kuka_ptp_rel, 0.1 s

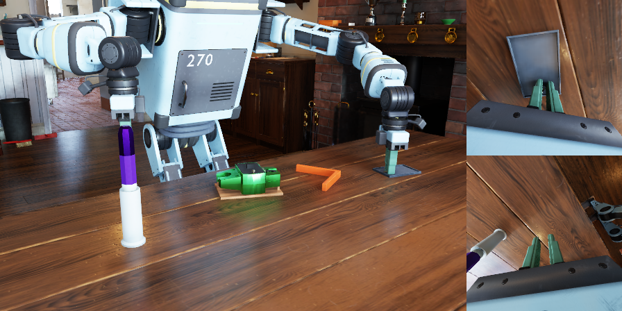R joints 86 77 -72 111 -97 85 -32, 417 -429 153, 0 0 -100, -90 43 0, 17. L joints 100 30 -108 57 94 -65 -97, 606 293 15, 0 0 -100, 83 -56 0, 8. Torso joints 448. Base. Camera 1346 -773 405, -79 54 -28, 57 82 0

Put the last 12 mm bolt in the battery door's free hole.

L: PTP_REL {A1 0.21, A2 0.12, A3 0.05, A4 0.26, A5 -0.02, A6 -0.19, A7 0.12}
L: GRIP(0.2)
